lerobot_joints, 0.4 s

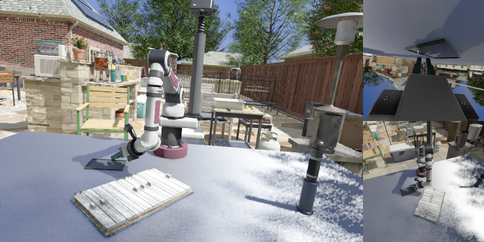R joints 10 57 118 -78 74 -25, 182 -216 31, -55 -67 -50, 77 -63 0, 11. Camera 1064 57 396, -98 -1 -21, -3 100 7
{"j1.pos": 9.8, "j2.pos": 56.6, "j3.pos": 118.5, "j4.pos": -78.3, "j5.pos": 73.5, "j6.pos": -25.3, "grip.pos": 14}

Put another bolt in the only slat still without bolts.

{"j1.pos": 9.8, "j2.pos": 57.7, "j3.pos": 118.1, "j4.pos": -78.5, "j5.pos": 73.0, "j6.pos": -24.4, "grip.pos": 14}
